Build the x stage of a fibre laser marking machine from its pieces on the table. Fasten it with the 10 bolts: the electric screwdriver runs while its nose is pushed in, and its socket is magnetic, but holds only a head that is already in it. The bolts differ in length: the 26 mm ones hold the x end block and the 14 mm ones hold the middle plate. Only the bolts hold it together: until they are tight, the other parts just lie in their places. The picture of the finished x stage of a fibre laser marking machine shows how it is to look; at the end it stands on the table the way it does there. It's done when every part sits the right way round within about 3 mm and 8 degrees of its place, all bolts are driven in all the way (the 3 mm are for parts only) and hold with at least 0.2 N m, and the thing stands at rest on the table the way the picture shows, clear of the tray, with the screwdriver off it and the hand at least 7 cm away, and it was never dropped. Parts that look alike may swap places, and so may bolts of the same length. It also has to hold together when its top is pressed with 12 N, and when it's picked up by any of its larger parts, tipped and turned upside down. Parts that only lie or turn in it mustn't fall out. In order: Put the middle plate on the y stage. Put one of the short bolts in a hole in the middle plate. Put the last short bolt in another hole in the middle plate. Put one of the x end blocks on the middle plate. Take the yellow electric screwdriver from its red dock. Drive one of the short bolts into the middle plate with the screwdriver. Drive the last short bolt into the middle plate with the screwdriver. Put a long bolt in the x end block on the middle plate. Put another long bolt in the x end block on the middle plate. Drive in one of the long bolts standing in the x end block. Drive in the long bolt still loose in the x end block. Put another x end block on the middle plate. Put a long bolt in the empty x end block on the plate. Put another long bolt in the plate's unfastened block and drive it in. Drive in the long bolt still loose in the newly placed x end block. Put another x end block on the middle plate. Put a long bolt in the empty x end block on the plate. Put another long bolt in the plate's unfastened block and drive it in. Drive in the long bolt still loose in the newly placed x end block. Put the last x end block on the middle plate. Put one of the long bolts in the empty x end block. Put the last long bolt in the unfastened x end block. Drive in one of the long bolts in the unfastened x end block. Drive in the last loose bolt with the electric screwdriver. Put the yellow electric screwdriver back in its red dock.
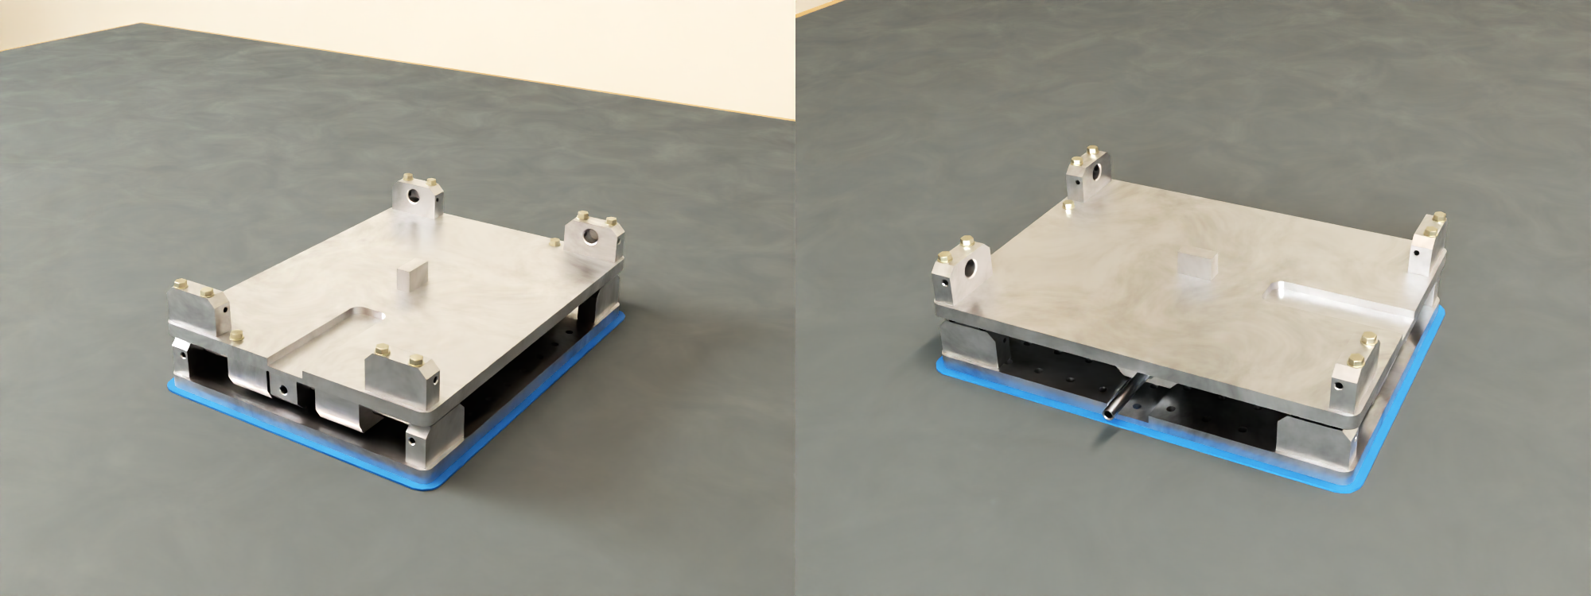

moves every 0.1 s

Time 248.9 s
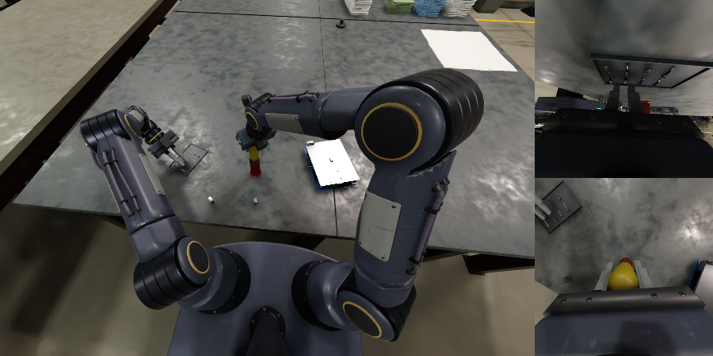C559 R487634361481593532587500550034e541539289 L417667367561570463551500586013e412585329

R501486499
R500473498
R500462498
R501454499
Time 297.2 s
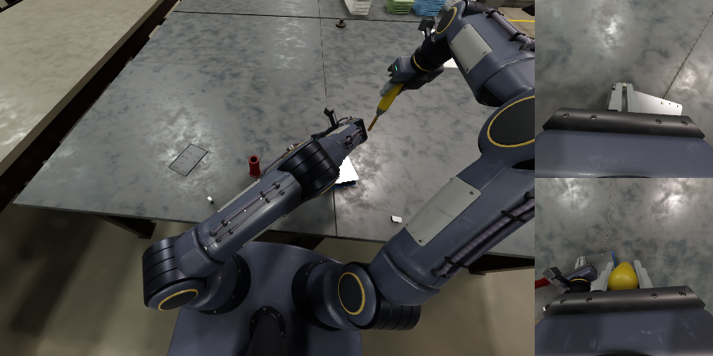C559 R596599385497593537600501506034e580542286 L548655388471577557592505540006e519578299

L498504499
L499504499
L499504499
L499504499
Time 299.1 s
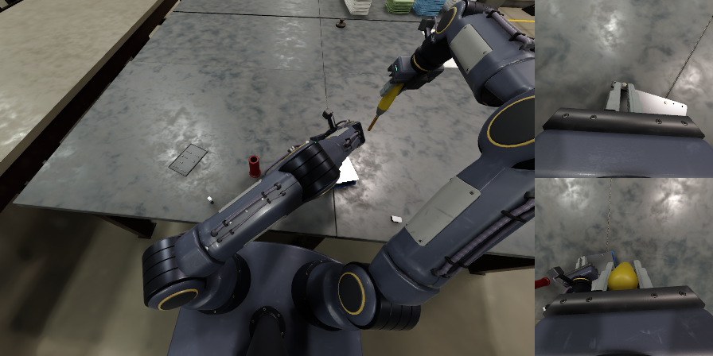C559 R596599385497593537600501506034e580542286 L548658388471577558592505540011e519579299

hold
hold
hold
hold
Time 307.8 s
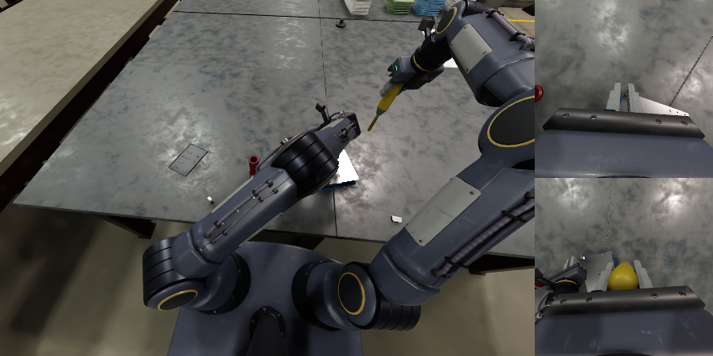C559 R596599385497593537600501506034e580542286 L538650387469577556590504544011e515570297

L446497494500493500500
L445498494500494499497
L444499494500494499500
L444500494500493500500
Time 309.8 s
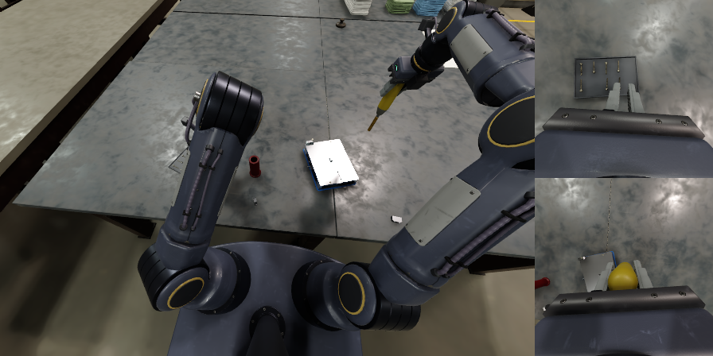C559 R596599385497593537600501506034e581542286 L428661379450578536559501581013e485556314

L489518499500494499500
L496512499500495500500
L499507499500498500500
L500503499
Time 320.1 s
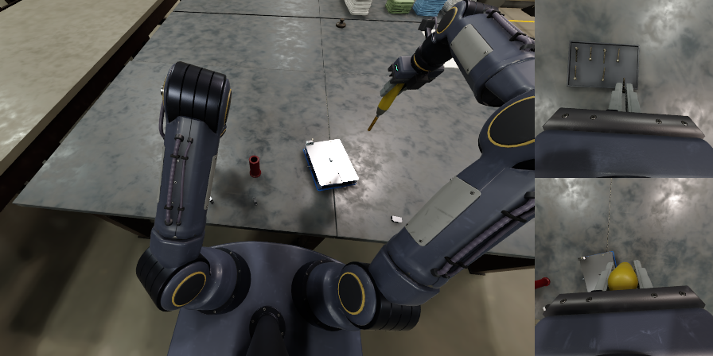C559 R596599385497593537600501506034e581542286 L435663380459588524551500586006e471551316

L549486505492497486500
L551488505492496485500
L553490504492496485500
L553491503493497485500
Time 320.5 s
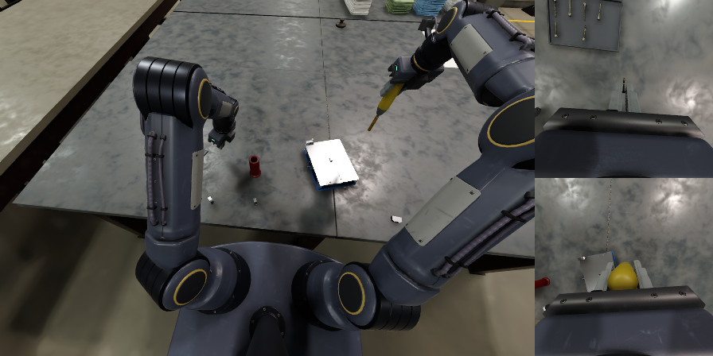C559 R596599385497593537600501506034e581542286 L456658382477597512546500589006e464549316

L553492502493497485500
L553492502493496484500
L552493503494496484500
L552494504494496485500
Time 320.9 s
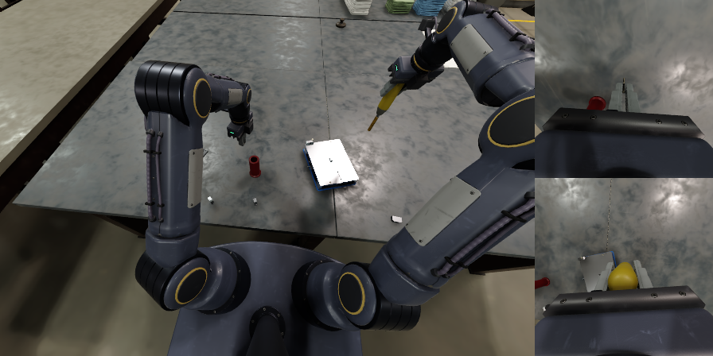C559 R596599385497593537600501506034e581542286 L478655383498600501542500591006e463552319

L553494504494496485500
L553493505494496484500
L552493505495497484500
L554494504495497484500
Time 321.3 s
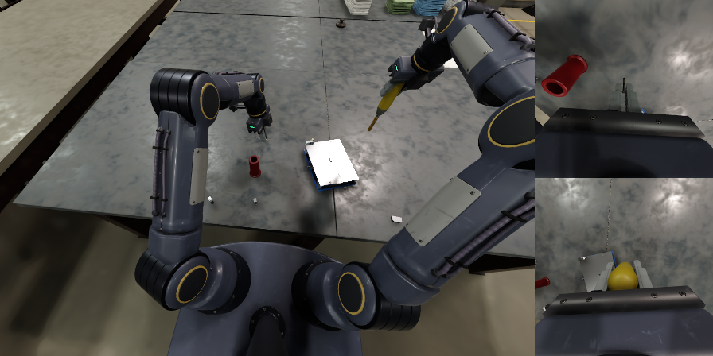C559 R596599385497593537600501506034e581542286 L501652385520598493537499593006e465558324

L552496503495496484500
L553496503495496484500
L551496504496496484500
L553497503496496484500
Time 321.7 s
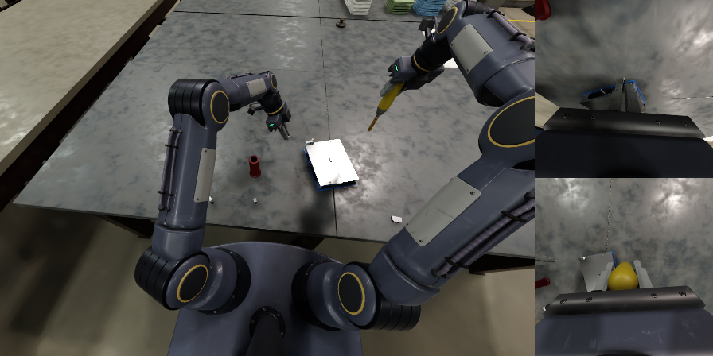C559 R596599385497593537600501506034e580542286 L524650387542590487531499595006e468566329

L549498503496496484500
L543500503496496484500
L530502503497496484500
L515505501497496484500
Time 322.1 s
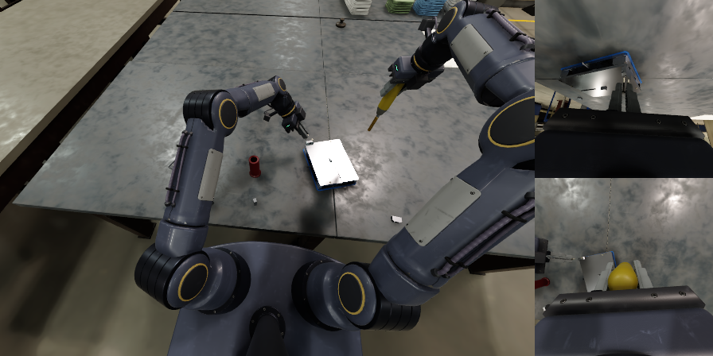C559 R596599385497593537600501506034e580542286 L542650388562577485526498597006e469575334

L505507499497496485500
L499505499499497491500
hold
L499500499
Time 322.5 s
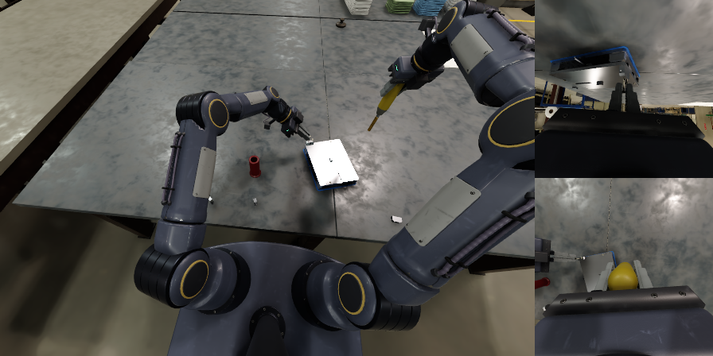C559 R596599385497593537600501506034e581541286 L543653388573567486521498598006e464578336

hold
hold
hold
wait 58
L499500499
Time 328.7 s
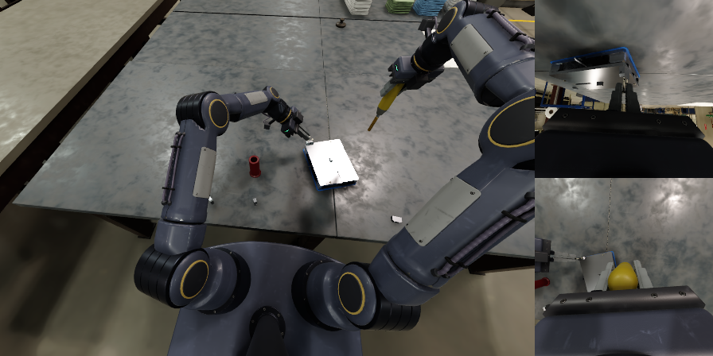C559 R596599385497593537600501506034e580542286 L543653388572568486521498598006e464578336

hold
L498500499
hold
L499500498
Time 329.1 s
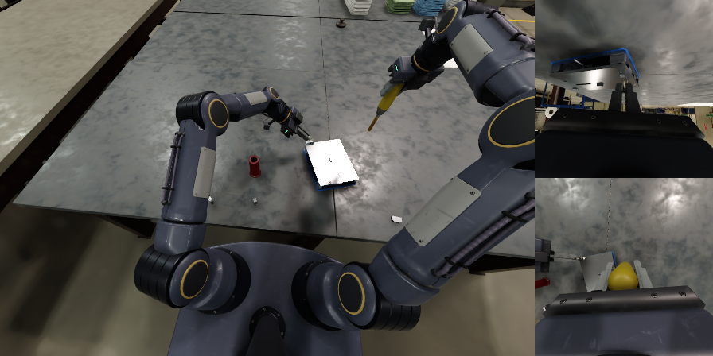C559 R596599385497593537600501506034e580542286 L543653388572568486521498598006e464578336

L499500498
L499500499
L499500499
L499501499
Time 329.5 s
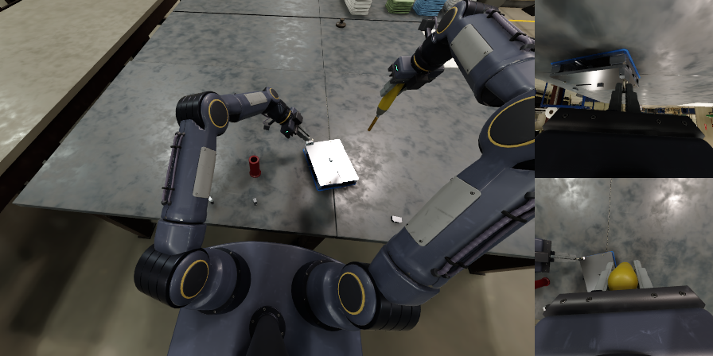C559 R596599385497593537600501506034e580542286 L543654388572568486521498598006e464578336

L499502499
L499503499
L500503499
L500504499
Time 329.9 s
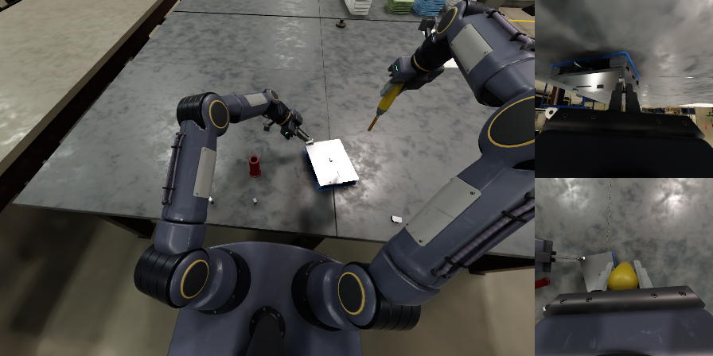C559 R596599385497593537600501506034e580542286 L543655388572568486521498598006e464579337

L499504499
L499504498
L499503498
L499503499
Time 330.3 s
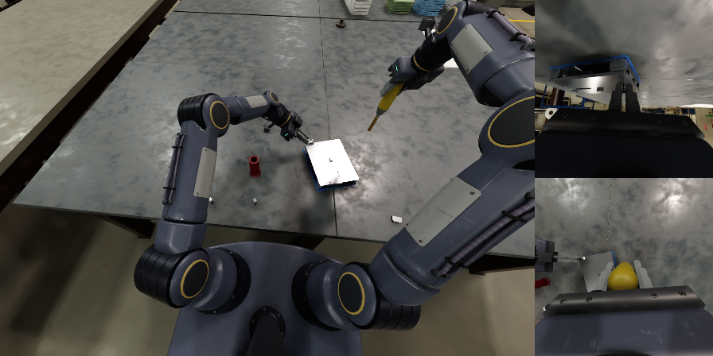C559 R596599385497593537600501506034e580542286 L543657388572568486521498598006e464580337

L499502499
hold
hold
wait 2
L499499499500501500515
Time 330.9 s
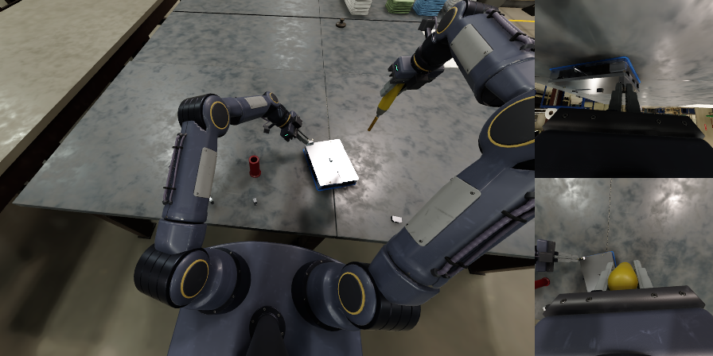C559 R596599385497593537600501506034e580542286 L543658388572568486521498598006e464580337

L499499499500501500505
L500499499500500500500
hold
L499499499
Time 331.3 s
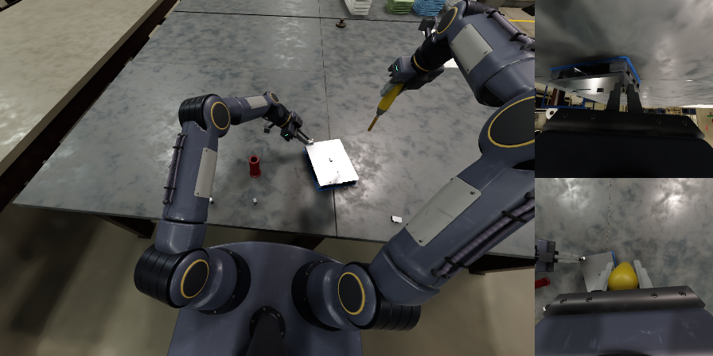C559 R596599385497593537600501506034e580542286 L543658388572568485522498598011e464580337

hold
hold
hold
hold
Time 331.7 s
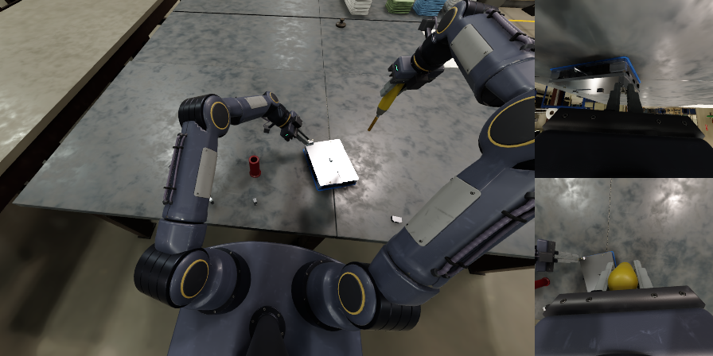C559 R596599385497593537600501506034e580542286 L543658388572568485522498598011e464580337

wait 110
L499494499
L499488499
L499484499500497500500
L500484498500494499509
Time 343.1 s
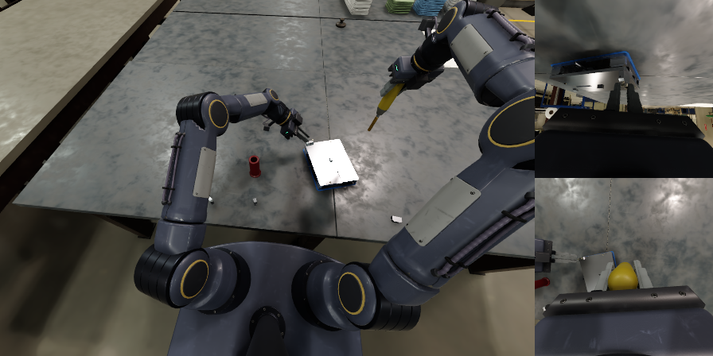C559 R596599385497593537600501506034e580542286 L543654388572568487520498598011e464578336

L503485498499489498500
L506488498499485498500
L506497498499483498500
L503506498499482498500
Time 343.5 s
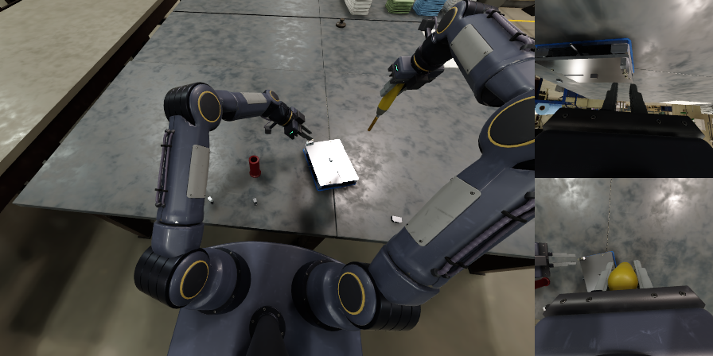C559 R596599385497593537600501506034e580542286 L545650387575566500501499600020e461570333

L499510499500485498500
L498509499500488499500
L499506499500493499500
L500503499
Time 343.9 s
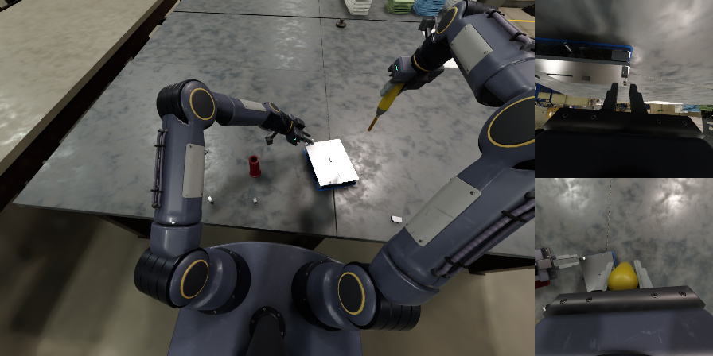C559 R596599385497593537600501506034e580542286 L545654387575564513483500599020e459569332

hold
hold
hold
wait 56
L499505499
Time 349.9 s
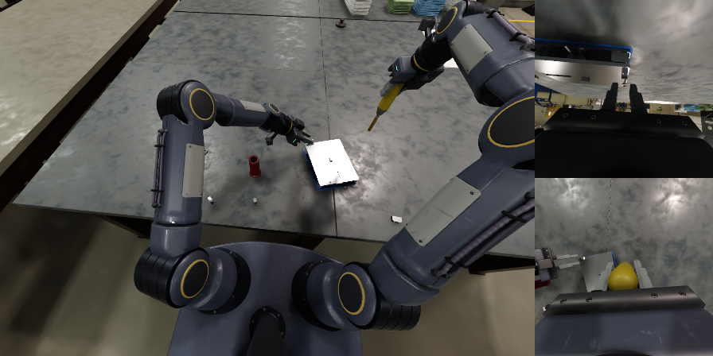C559 R596599385497593537600501506034e580542286 L545655387575564513483499599020e459569333

L499511500
L499513500
L499510500
L500506499
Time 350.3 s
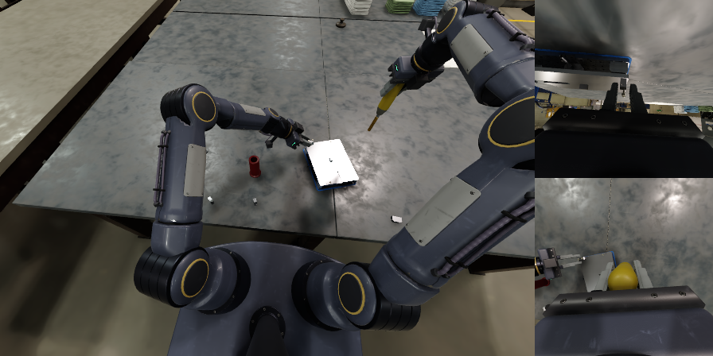C559 R596599385497593537600501506034e580542286 L545660388575564513483500599020e458573334

L501504499
hold
hold
L499499499500500500480
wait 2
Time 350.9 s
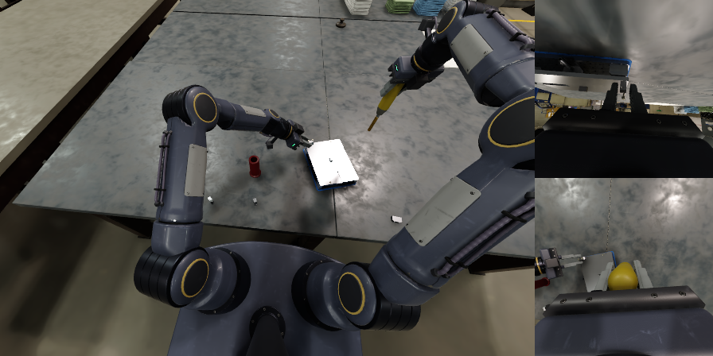C559 R596599385497593537600501506034e580542286 L545661388575564513483500599020e459574335

hold
hold
L499499499
hold
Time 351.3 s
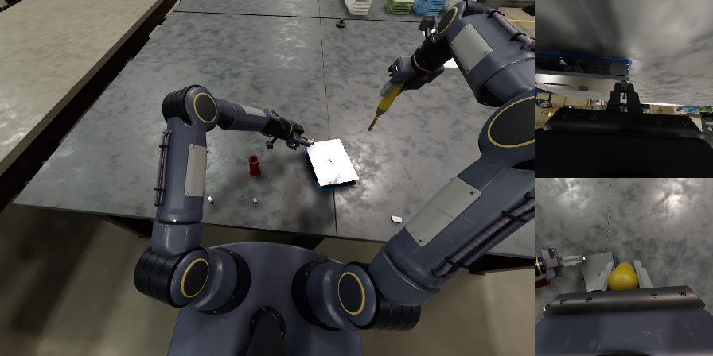C559 R596599385497593537600501506034e580542286 L545661388575564513483500599010e459574335

hold
hold
hold
hold
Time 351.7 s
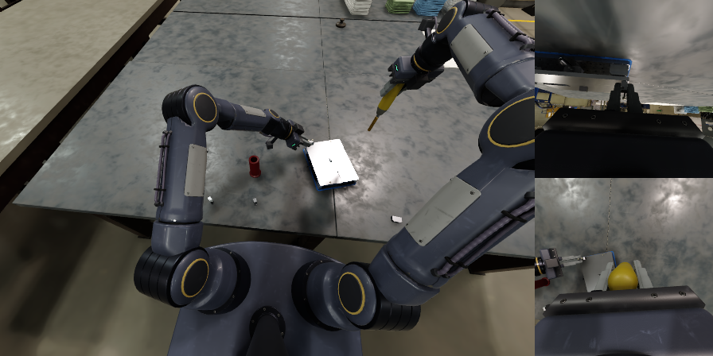C559 R596599385497593537600501506034e580542286 L545661388575564513483500599010e459574335

hold
hold
hold
hold
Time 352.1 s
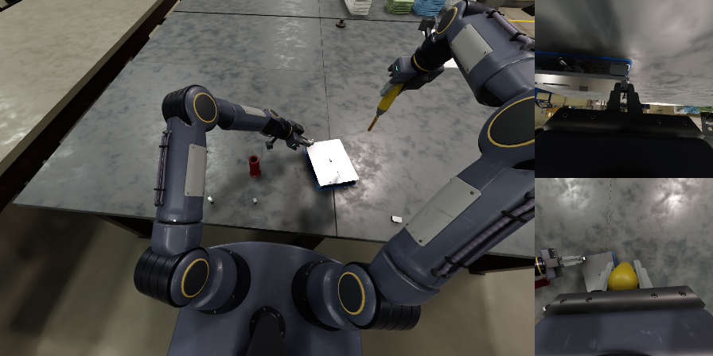C559 R596599385497593537600501506034e580542286 L545661388575564513483500599010e459574335

hold
hold
hold
hold
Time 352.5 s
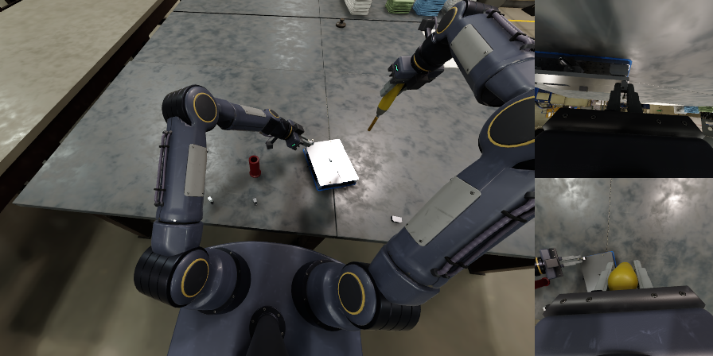C559 R596599385497593537600501506034e580542286 L545661388575564513483500599010e459574335

hold
hold
hold
hold
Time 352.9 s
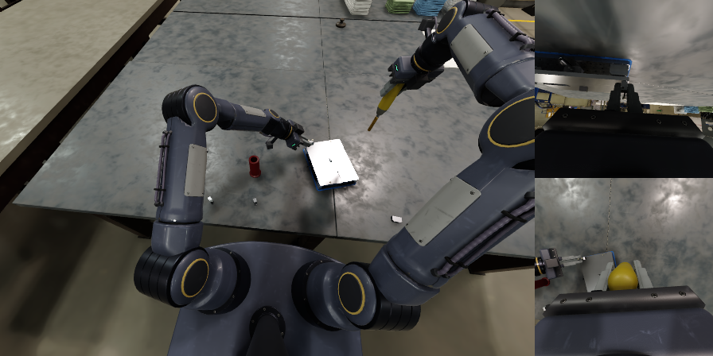C559 R596599385497593537600501506034e580542286 L545661388575564513483500599010e459574335

hold
hold
hold
hold
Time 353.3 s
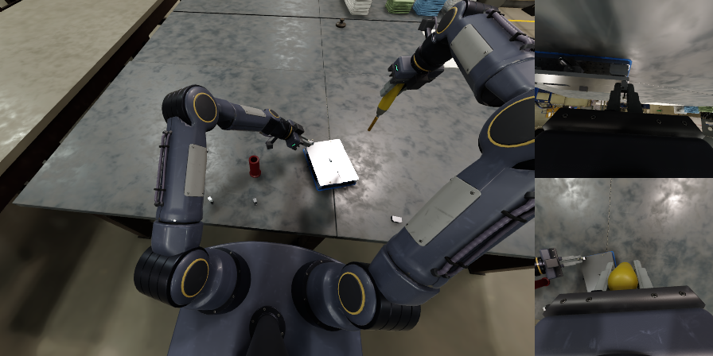C559 R596599385497593537600501506034e580542286 L545661388575564513483500599010e459574335

hold
hold
hold
hold
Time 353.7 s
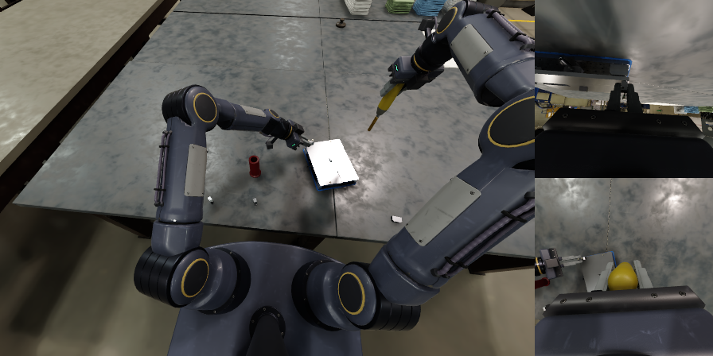C559 R596599385497593537600501506034e580542286 L545661388575564513483500599010e459574335

hold
hold
hold
hold
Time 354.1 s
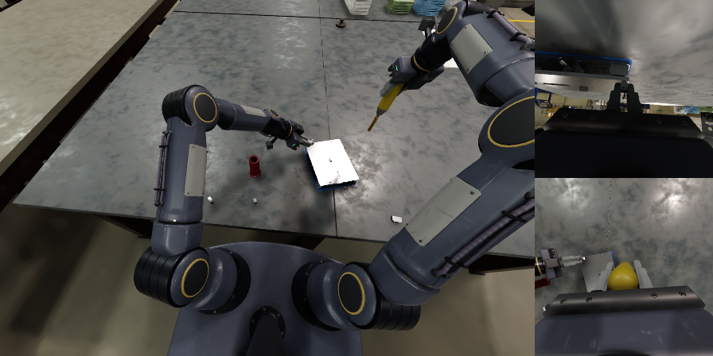C559 R596599385497593537600501506034e580542286 L545661388575564513483500599010e459574335

hold
hold
hold
hold
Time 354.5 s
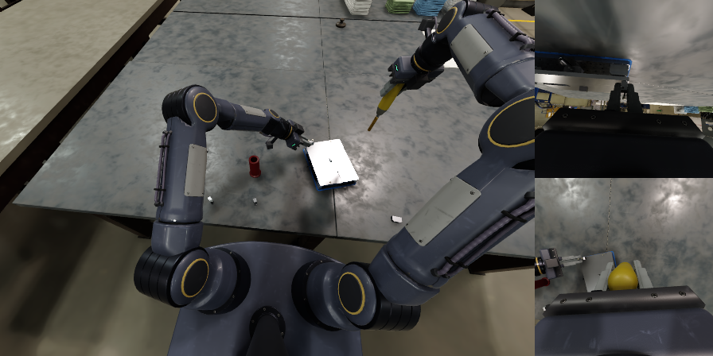C559 R596599385497593537600501506034e580542286 L545661388575564513483500599010e459574335

hold
hold
hold
hold
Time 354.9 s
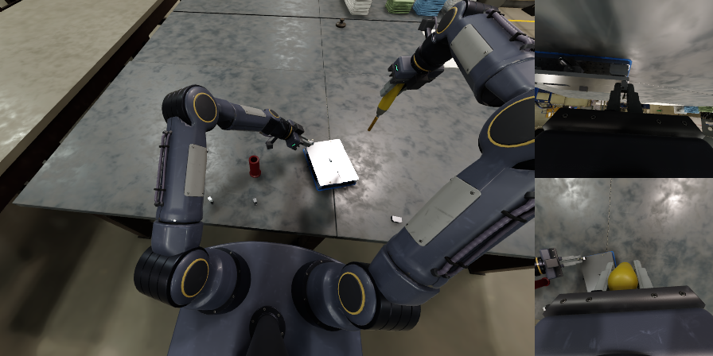C559 R596599385497593537600501506034e580542286 L545661388575564513483500599010e459574335

hold
hold
hold
hold
